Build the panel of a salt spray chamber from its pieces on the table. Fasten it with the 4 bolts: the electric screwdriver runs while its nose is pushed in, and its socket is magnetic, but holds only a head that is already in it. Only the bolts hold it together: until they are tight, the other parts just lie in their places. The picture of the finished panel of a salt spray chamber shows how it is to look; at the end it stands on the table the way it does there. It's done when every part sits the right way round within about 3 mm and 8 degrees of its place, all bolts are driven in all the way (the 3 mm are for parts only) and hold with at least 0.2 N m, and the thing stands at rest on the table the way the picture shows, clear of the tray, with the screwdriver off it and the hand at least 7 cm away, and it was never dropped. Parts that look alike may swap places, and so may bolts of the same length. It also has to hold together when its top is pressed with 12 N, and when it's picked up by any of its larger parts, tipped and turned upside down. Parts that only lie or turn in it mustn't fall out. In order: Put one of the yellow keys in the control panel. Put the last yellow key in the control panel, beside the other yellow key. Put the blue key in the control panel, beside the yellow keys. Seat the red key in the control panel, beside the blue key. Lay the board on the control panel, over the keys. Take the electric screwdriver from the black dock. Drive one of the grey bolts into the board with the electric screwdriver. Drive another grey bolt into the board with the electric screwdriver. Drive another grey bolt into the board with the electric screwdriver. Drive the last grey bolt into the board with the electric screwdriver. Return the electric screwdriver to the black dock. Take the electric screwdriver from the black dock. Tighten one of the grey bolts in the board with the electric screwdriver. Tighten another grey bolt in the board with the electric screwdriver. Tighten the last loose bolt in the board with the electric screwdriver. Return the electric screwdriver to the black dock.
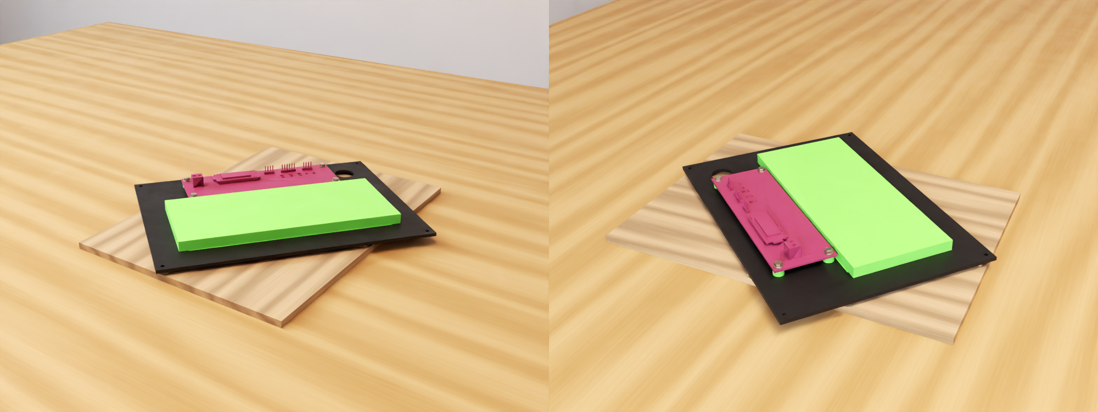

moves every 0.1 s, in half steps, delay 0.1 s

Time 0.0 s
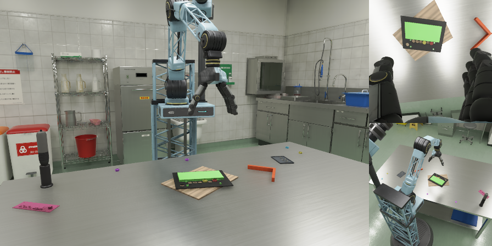C511 R530535508500600500598500519152t500408676i530590678m500590678r470590678e492411602

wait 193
B500500498
R494500499 B500500493
R481500495500504500500 B500500486
R468500493500506500500 B500500479
R462500492500506500500 B500500471
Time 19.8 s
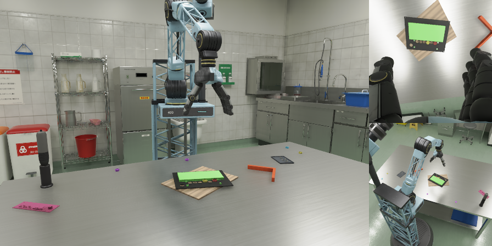C511 R523535506500600500599500515152t500408676i530590678m500590678r470590678e490411602

R459500495500506500500 B500500465
R457500495500506500500 B500500458
R461500496500506500500 B500500452
R463498498500506500500 B500500446
R464498500500506500500 B500500441
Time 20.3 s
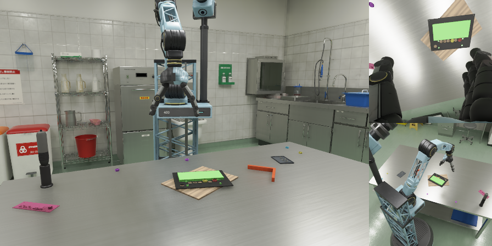C511 R486535502500600500600500495152t500408676i530590678m500590678r470590678e477410603

R466500501500506500500 B500500436
R470500503 B500500432
R474500504500504500500 B500500428
R475500506500504500500 B500500425
R477500508500504500500 B500500422
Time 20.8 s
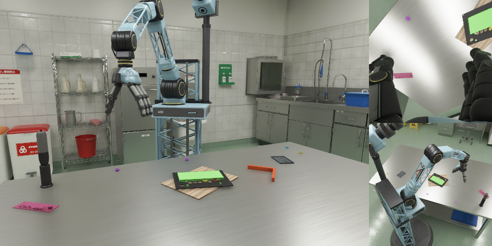C511 R435535509500600500594500466152t500408676i530590678m500590678r470590678e456410608

R483500507500504500500 B500500420
R487498506 B500500419
R491500506498502500500 B500500418
R493500505 B500500418
B500500418
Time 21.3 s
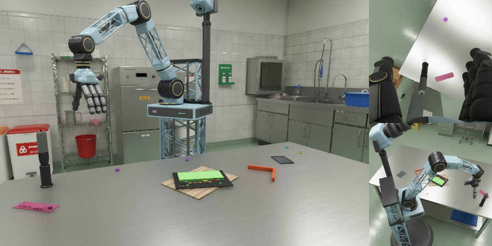C511 R388535531500600500580500441152t500408676i530590678m500590678r470590678e436410621

R500498500 B500500419
R504500497 B500500421
R507500495500498500500 B500500424
R509500491 B500500427
R510498488500498500500 B500500431
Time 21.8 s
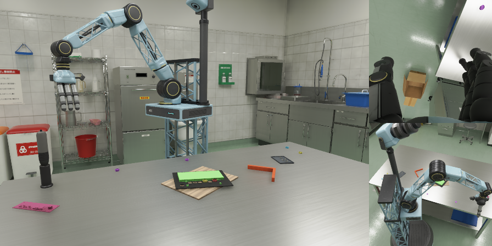C511 R349535565500600500560500420152t500408676i530590678m500590678r470590678e421410638

R512500486500496500500 B500500435
R513500482 B500500440
R515500477500496500500 B500500445
R514500475500496500500 B500500450
R516500473500496500500 B500500456
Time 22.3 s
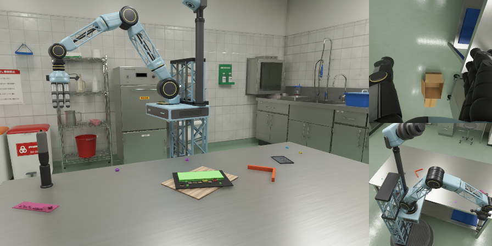C511 R328535598500600500541500409152t500408676i530590678m500590678r470590678e413410653

R516500471500494500500 B500500463
R517500467500494500500 B500500470
R517500465500494500500 B500500477
R516498463500494500500 B500500484
R516498463500494500500 B500500491
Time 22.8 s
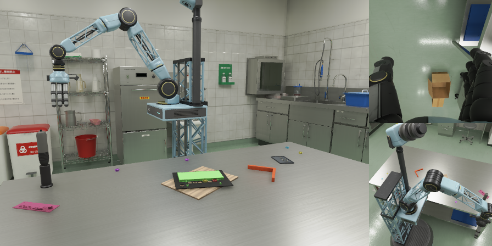C511 R323535608500600500535499406152t500408676i530590678m500590678r470590678e410410660

R516500463500494500500 B503500497
R517500467500494500500 B514500500
R510502474500494500500 B530500500
R501504484 B544500500
R499504492 B551500501
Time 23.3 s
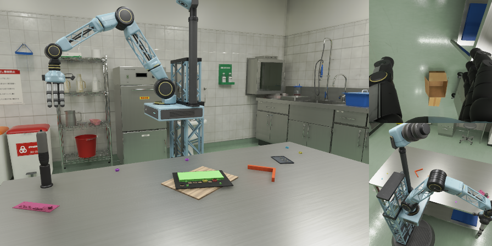C511 R318535599500600499539500408152t500408676i530590678m500590678r470590678e405410656

R501498496 B551500501
B544500501
B531500500
R503498504 B514500500
R506498501 B503500504
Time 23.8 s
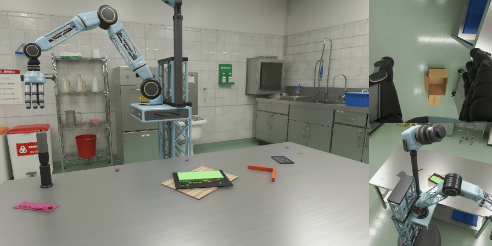C511 R299535589500600500539500408152t500408676i530590678m500590678r470590678e384411646

R511498490500498502500 B500500512
R512500474500494500500 B500500521
R518502463502494500500 B500500529
R524498462500494500500 B500500537
R526498459500492500500 B500500544
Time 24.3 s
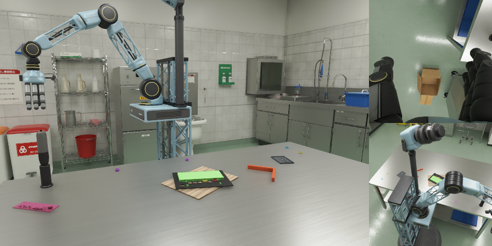C511 R307535573500600500548500412152t500408676i530590678m500590678r470590678e384411640

R524500462500492500500 B499500552
R527500465500492502500 B499500558
R529500469500494502500 B500500564
R526500472500494500500 B500500569
R522500476500494498500 B500500573
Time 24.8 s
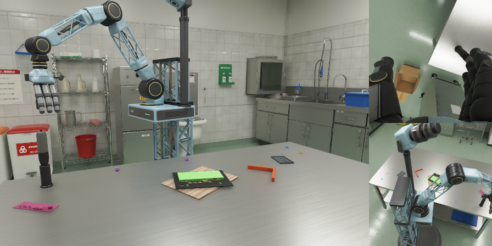C511 R339535536500600500570500429152t500408676i530590678m500590678r470590678e394411623

R521498482500496500500 B500500576
R518500489500496500500 B500500579
R515500492 B500500580
R512500496 B500500580
B500500580
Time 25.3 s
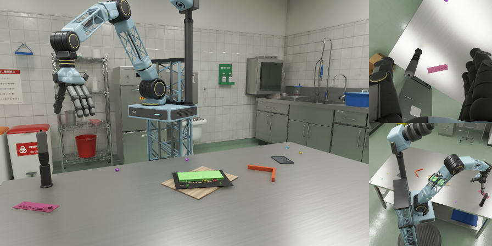C511 R386535505500600500589500455152t500408676i530590678m500590678r470590678e410411605

B500500578
R496498501 B500500576
R488498502 B500500572
R485500505498502500500 B500500568
R479500505498504500500 B500500563
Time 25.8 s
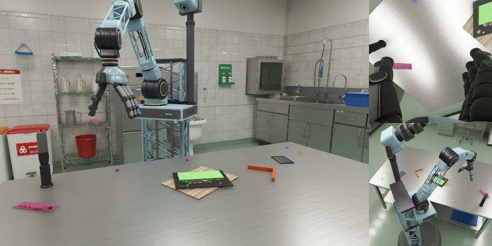C511 R433535492500600500598500481152t500408676i530590678m500590678r470590678e430411594

R472500504500504500500 B500500557
R466500503500506500500 B500500550
R462500502500506500500 B500500543
R462498502500506500500 B500500535
R460500500500506500500 B500500527
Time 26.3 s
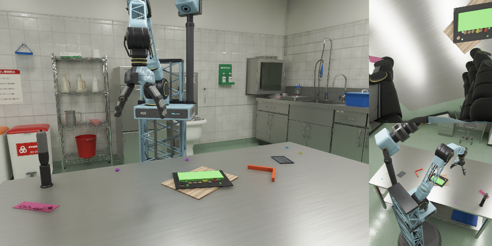C511 R459535490500600500600500495152t500408676i530590678m500590678r470590678e443411591

R454502501500508500500 B500500519
R452500502500508498500 B500500510
R451498500500508498500
R455500499500506500500
R468500501500504500500
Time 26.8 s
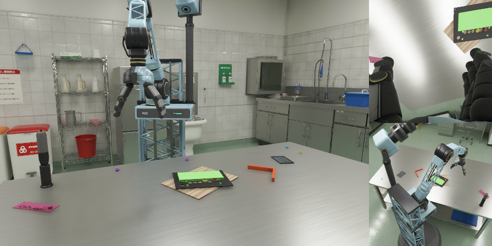C511 R457535490500600500600500493152t500408676i530590678m500590678r470590678e444411591

R484500503
R492500501500502500500
hold
hold
hold
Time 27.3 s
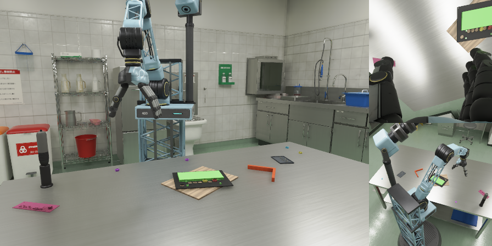C511 R452535490501600500600499491152t500408676i530590678m500590678r470590678e442411592

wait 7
Ri500503499r500503499
Ri500513494r500513494
Ri500520490r500520490
Ri500528482r500528482
Ri500522485r500522485
Ri500515489r500515489
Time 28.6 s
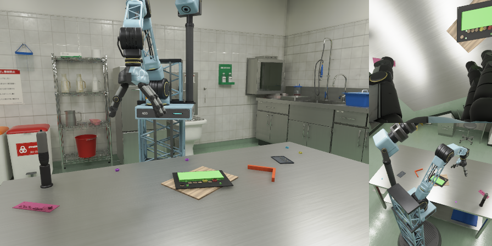C511 R452535490500600500600500491152t500407676i530613666m500590678r470613666e442411592

Ri500508494r500508494
hold
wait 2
R498502502500504500500t500503500m500498500
R493506505500516500500t500506500m500494500
R487514510500530502500t500509500m500491500
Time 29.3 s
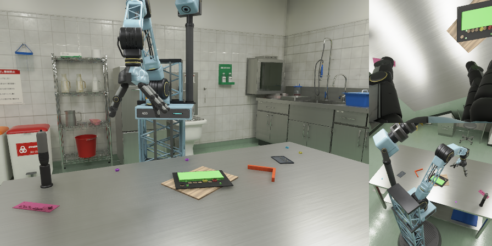C511 R452535491500600500600500490152t500407676i530624658m500590678r470624658e442411592

R484520517501544504500t500510500m500490500
R481524521499554504500t500510499m500489499
R478526524499558504500t500509499m500489499
R474524525498558502500t500507500m500489500
R476526524498558502500t500506500m500490500
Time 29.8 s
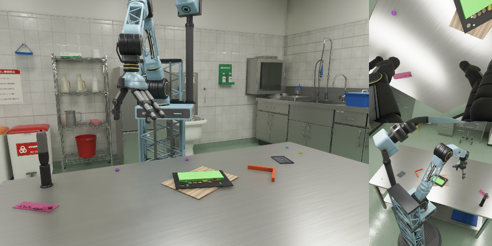C511 R447541495498600500587502451128t500422676i530624658m500574678r470624658e445410593

R476526524499560504500t500506500m500489500
R478530526499560504500t500507500m500489500
R478532526498558502500t500508500m500488500
R478532526498558502500t500508499m500488500
R478532528498558502500t500509499m500488499
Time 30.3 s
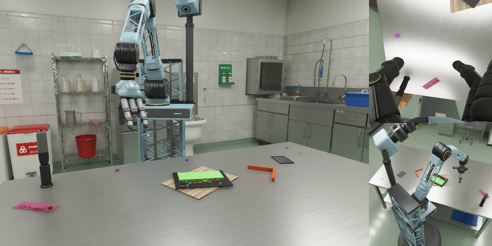C511 R441548501495600500548502412104t500431676i530624658m500558678r470624658e449409593

R478532528496560503500t500509500m500488494
R478534528496560503500t500509500m500488489
R478536528496558503500t500509500m500489485
R480538528498558502500t500510500m500490487
R482538529496558503500t500510498m500490492
